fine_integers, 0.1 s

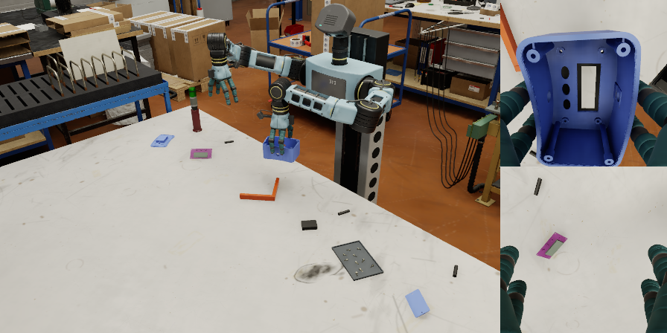R 515 -199 288, 0 0 -100, 0 100 0, 112, tips 19 -66 131, 19 66 131, -19 66 131, -19 -66 131. L 470 105 165, 1 0 -100, -86 -51 0, 75, tips 19 45 131, 19 -46 131, -19 -46 131, -19 45 131. Base. Camera 1400 1207 929, -50 -70 -51, -79 61 -6
51535,-19889,28779,-8,-31386,-56,11170,1857,-6586,13115,1857,6570,13121,-1857,6570,13121,-1857,-6570,13121,47022,10522,16516,-27255,15609,-85,7518,1865,4538,13102,1857,-4600,13103,-1857,-4591,13104,-1857,4544,13090,0,0,0

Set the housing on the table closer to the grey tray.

51526,-19868,28789,-10,-31384,-47,11170,1857,-6583,13116,1857,6567,13123,-1857,6567,13123,-1857,-6567,13122,46751,16958,14463,-24994,19040,-73,6026,1858,2866,13011,1857,-1717,12798,-1857,-1680,12785,-1857,1688,12783,4,-7,-3
